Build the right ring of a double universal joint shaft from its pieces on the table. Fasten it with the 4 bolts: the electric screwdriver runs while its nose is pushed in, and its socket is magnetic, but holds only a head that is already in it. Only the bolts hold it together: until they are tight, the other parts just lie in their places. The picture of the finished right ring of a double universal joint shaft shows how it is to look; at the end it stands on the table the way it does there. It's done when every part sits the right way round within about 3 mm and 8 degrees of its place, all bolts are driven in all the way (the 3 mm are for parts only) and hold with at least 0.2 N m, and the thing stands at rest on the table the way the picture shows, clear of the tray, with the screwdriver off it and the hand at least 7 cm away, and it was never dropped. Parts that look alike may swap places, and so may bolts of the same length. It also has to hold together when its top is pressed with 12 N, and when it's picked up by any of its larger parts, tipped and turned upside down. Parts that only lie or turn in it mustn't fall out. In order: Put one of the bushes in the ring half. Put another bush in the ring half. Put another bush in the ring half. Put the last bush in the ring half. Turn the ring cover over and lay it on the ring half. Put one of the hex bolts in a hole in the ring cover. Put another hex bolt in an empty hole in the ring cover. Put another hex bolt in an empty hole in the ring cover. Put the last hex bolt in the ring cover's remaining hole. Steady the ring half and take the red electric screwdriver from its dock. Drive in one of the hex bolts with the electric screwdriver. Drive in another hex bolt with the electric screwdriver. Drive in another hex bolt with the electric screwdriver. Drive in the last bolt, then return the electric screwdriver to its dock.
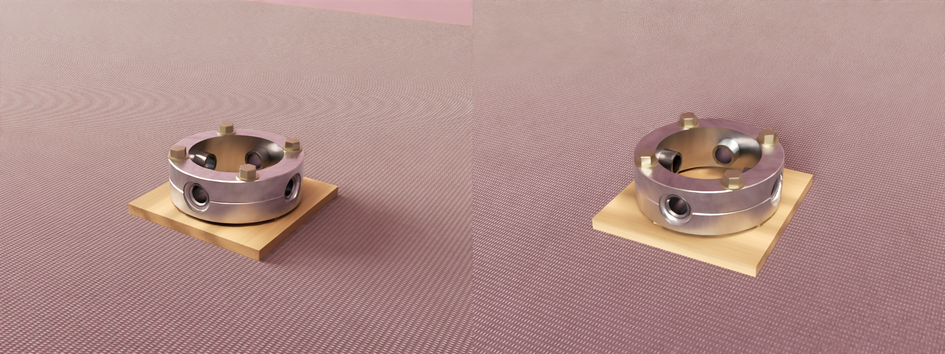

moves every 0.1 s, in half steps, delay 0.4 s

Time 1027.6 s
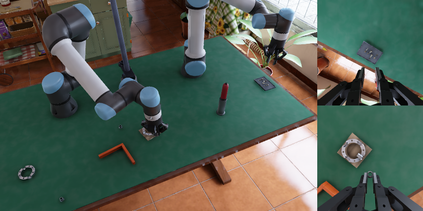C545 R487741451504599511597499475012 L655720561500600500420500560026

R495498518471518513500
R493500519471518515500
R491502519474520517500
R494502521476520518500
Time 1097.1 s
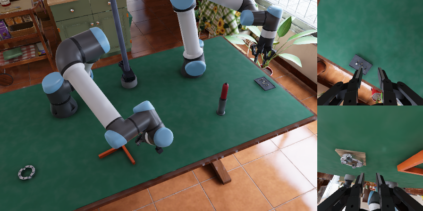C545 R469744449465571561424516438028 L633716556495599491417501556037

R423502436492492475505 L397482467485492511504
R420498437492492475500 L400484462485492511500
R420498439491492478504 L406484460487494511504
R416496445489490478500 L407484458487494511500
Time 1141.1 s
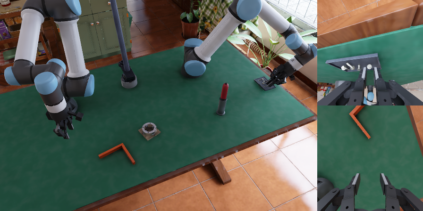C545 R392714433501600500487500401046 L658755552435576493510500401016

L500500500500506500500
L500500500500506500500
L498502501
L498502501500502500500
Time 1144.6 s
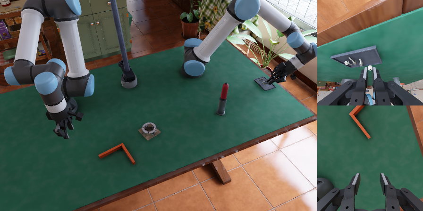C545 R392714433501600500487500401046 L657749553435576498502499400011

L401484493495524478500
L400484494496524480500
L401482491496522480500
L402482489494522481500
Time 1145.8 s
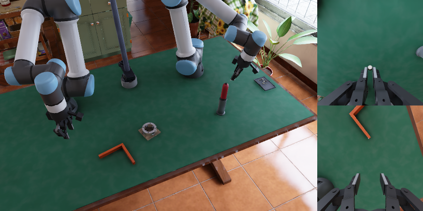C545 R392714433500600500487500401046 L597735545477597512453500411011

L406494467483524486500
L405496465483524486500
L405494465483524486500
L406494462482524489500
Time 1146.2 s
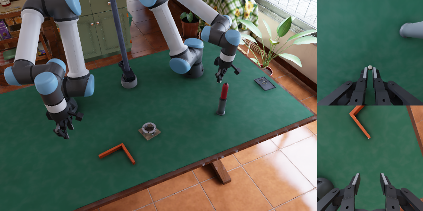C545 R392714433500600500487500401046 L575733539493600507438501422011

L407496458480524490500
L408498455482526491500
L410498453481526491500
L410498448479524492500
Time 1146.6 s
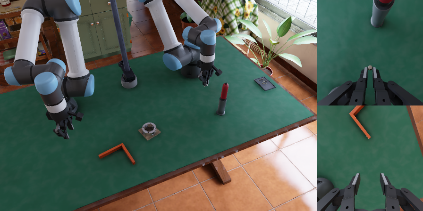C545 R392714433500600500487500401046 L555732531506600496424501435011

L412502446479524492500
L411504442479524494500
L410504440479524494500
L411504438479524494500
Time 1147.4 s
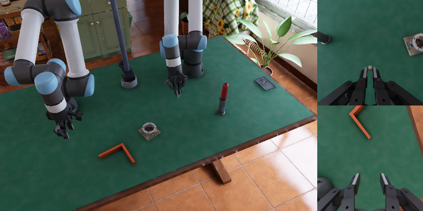C545 R392714433500600500487500401046 L515731510513592464406501466011

L418510433477524501500
L424516438479524500500
L443528451484518501500
L463538468488512502500
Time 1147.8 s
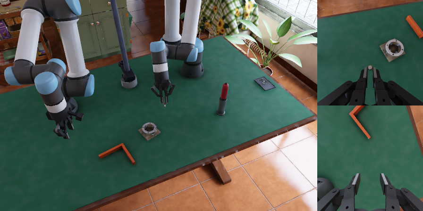C545 R392714433500600500487500401046 L496732496509585448401501484011

L484536484
L498526494
L501516497
L501506497
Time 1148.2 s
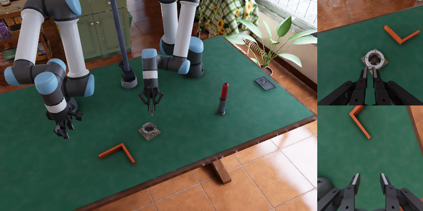C545 R392714433500600500487500401046 L481736483500577436400501500011

hold
hold
hold
hold
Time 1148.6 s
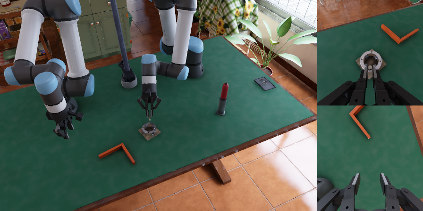C545 R392714433501600500487500401046 L479741481498575434400500503011

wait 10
L500502500
L500508500501500502500
L499514498
L499518498501500502500
L501518497
L502516499
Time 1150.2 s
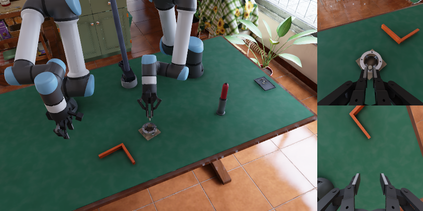C545 R392714433501600500487500401046 L479741481498575434400500502011

L500512500
L500506500
L501504497
L502502499
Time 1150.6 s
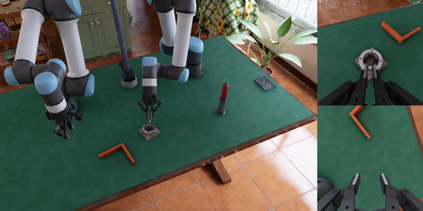C545 R392714433501600500487500401046 L479745481497576435400499502011

hold
L503502501
L501502502
L499502503
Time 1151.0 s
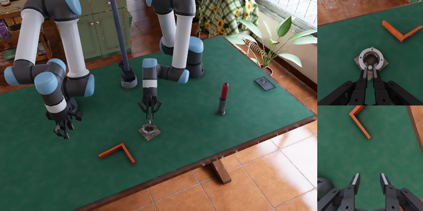C545 R392714433501600500487500401046 L479747481497576435400498502011

hold
L498500501
L497500499
L499500498
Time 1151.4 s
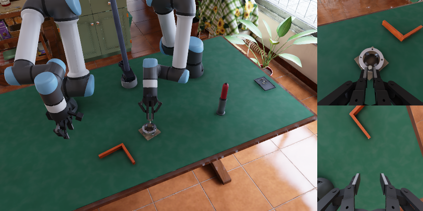C545 R392714433501600500487500401046 L479747481497576435400498503011

L501500497
hold
hold
hold
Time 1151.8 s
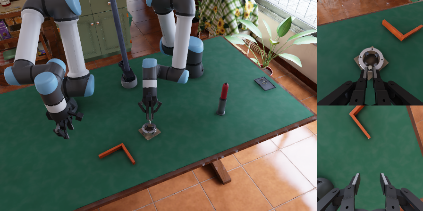C545 R392714433501600500487500401046 L479747481498576435400499502011

L500500500
L500502500
hold
hold
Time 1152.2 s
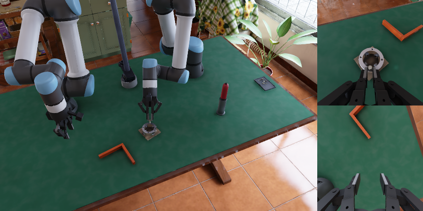C545 R392714433501600500487500401046 L479747481497576435400499502011

hold
hold
hold
hold
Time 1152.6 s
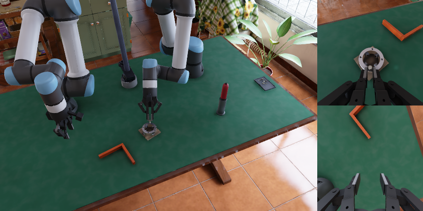C545 R392714433501600500487500401046 L479747481497576435400499502011

hold
L500504500
L501506502
L500506500
L498506501
hold
L500502500500500500515
L500502500500500500508
hold
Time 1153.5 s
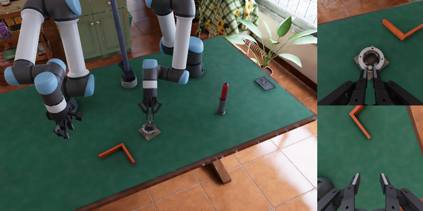C545 R392714433501600500487500401046 L479748481497576435400499502011

hold
L500498500
L500492500
L500482500
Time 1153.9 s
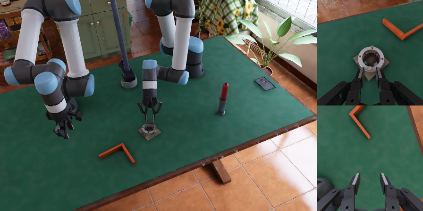C545 R392714433501600500487500401046 L479749481497576435400499502019

L501466504
L501452510
L502458512
L500472508
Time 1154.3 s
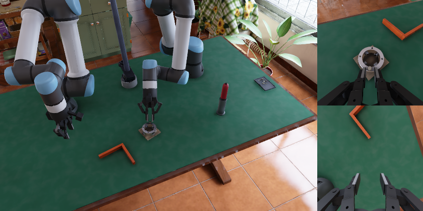C545 R392714433501600500487500401046 L479748481497576435400499502019

L499486503
hold
hold
hold
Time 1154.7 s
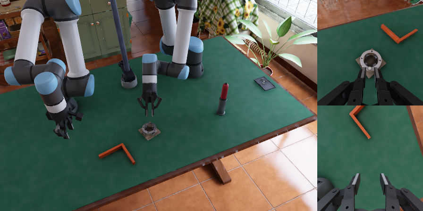C545 R392714433501600500487500401046 L479740483497575434400499502019

L500500500
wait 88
L506498506502502499500
L515498514504504501500
L532498528509508501500
L549498541514514498500
L563492554518518497500
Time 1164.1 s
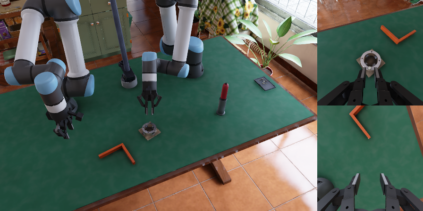C545 R392714433501600500487500401046 L479738483497576435400499502019

L575488565522522497500
L579488572523522495500
L580490574523522495500
L579490572525522492500
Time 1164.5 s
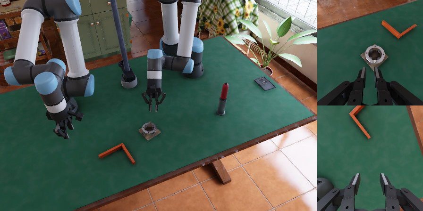C545 R392714433501600500487500401046 L485738489494579440400499509019

L580488569524522490500
L586488567524522490500
L589492562524522490500
L590494560524522488500
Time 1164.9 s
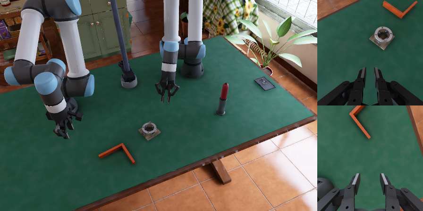C545 R392714433501600500487500401046 L502735504487588454403499525019

L589496558523522486500
L593498555523524486500
L593496550524524484500
L597496547524524482500
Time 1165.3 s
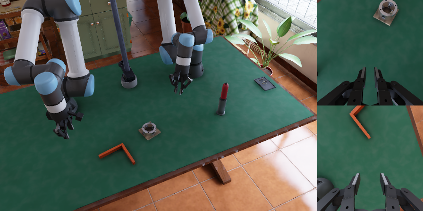C545 R392714433501600500487500401046 L521733519486595471409499542019

L600498546522524483500
L602498544520524483500
L602498544519524481500
L604500545519524479500
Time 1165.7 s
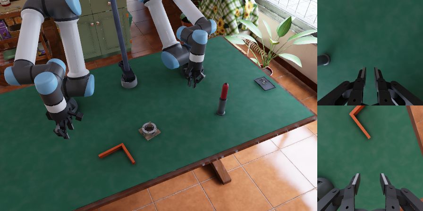C545 R392714433501600500487500401046 L540733531491599488418500557019

L605502540519522479500
L606504538519524479500
L607504534516524478500
L608504529514524477500
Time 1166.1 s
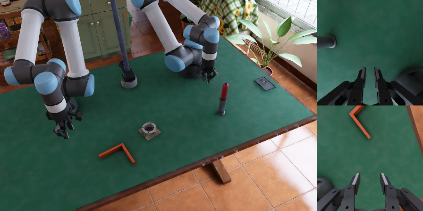C545 R392714433501600500487500401046 L562733541502600502429500571019

L607506527513524475500
L606508525511524476500
L606510523511524476500
L607510519509522476500
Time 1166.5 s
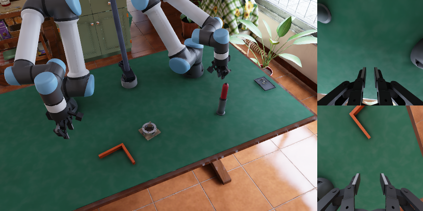C545 R392714433501600500487500401046 L585734549517598512443499582019

L606512517509522474500
L607512515509522474500
L609512512507522475500
L608512510504524474500
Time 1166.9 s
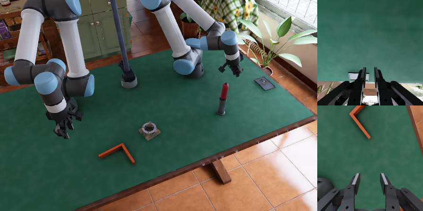C545 R392714433501600500487500401046 L608735555534593516459500591019

L603512508504524474500
L588524506504518478500
L565540507501512483500
L539546504501508489500
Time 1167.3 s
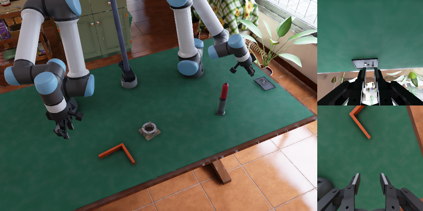C545 R392714433501600500487500401046 L631738558551585514474500597019

L515536500
L503522497
L499510498
hold
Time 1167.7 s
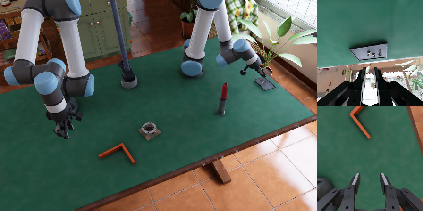C545 R392714433501600500487500401046 L649743560563577508487500599019

hold
hold
hold
hold
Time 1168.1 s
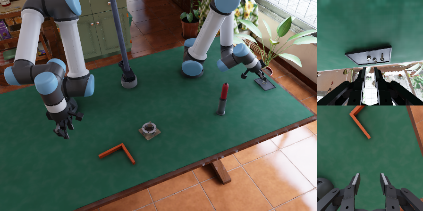C545 R392714433501600500487500401046 L651748560565575508489500599019

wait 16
L500502500
L501508497500502500500
L503518497
L503526497500502500500
L501526497
L500518500
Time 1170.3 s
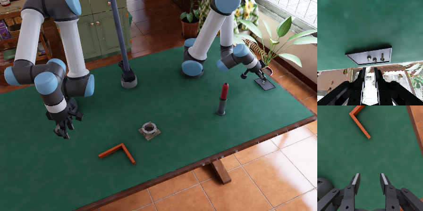C545 R392714433501600500487500401046 L651749560565575508489500599019

L500512500
hold
hold
hold
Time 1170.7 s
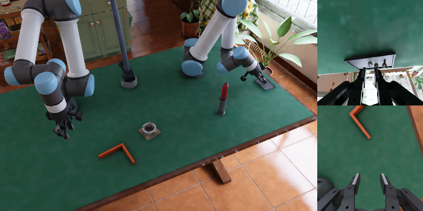C545 R392714433501600500487500401046 L651753559565576507490500600019

L501500502500500500497
hold
L499500496
L499500490
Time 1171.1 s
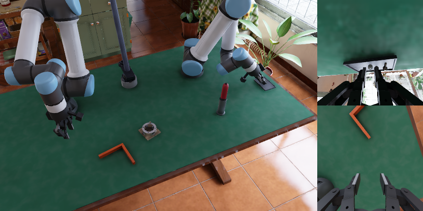C545 R392714433501600500487500401046 L651755559565575507490500600019

L500498487
L500498487
L499500490
hold
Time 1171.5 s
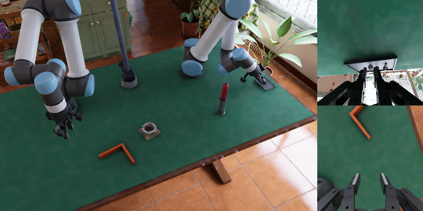C545 R392714433501600500487500401046 L651755558565575506490500600016

L499500498
hold
hold
hold
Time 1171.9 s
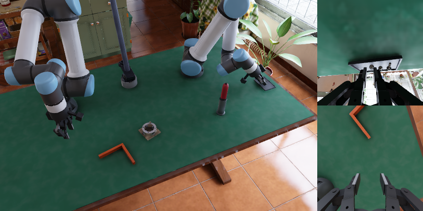C545 R392714433501600500487500401046 L651755556565575507490500600016

hold
hold
hold
hold
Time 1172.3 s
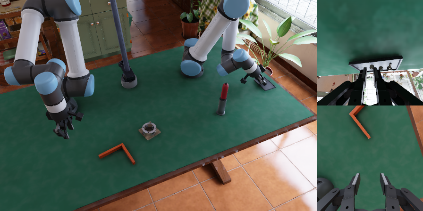C545 R392714433501600500487500401046 L651755556565575507490500600016

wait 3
L503500501500498500500
L503502501500494500500
L501502502500494500500
L501500502500494500500
L501500502500494500500
L501500502500494500500
L501500502500494500500
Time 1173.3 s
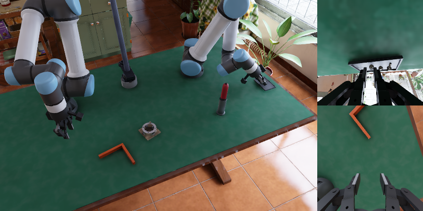C545 R392714433501600500487500401046 L652755556565575508488500599016

L501500502500494500500
L501500502500494500500
L501502502
hold
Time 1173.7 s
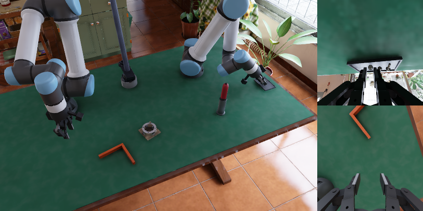C545 R392714433501600500487500401046 L652755557565575511484500599016

L500504500
L500502500
hold
hold
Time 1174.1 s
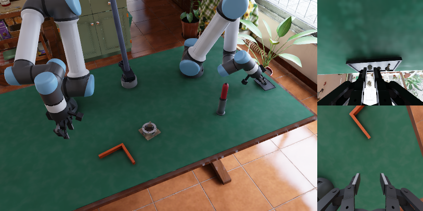C545 R392714433501600500487500401046 L652755557564575513480500598016

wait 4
L500500500500500500491
hold
hold
hold
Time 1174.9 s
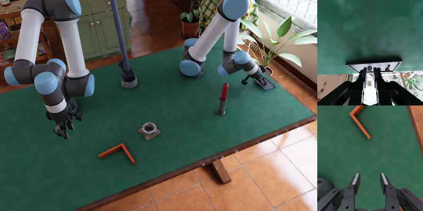C545 R392714433501600500487500401046 L652756557564575513480500598016

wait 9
L500496500
L500486500
L496470501
L489448499501500502500
L472440496499498511500
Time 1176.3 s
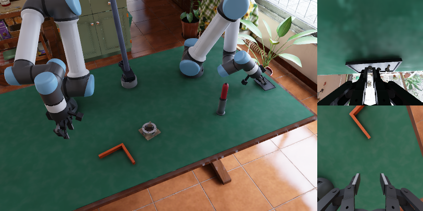C545 R392714433501600500487500401046 L652756557564575513480500598011

L434454491495494525500
L406474488494494533500
L398480484492494536500
L398482484491492538500
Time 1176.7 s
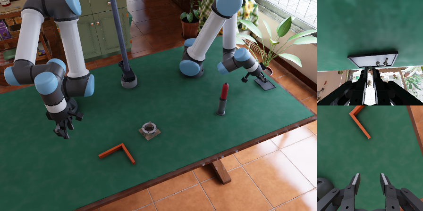C545 R392714433501600500487500401046 L651749557565575513480500598011

L398482482491492538500
L400482481490492537500
L399484477490492535500
L400486475491494532500
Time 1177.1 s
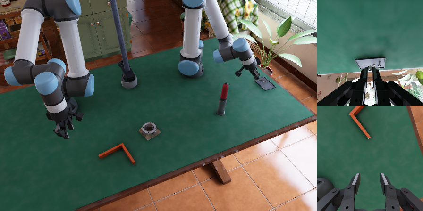C545 R392714433500600500487500401046 L634742554548587511476500597011

L401486470492494528500
L403486465493492523500
L403488463496492520500
L404492461497494516500
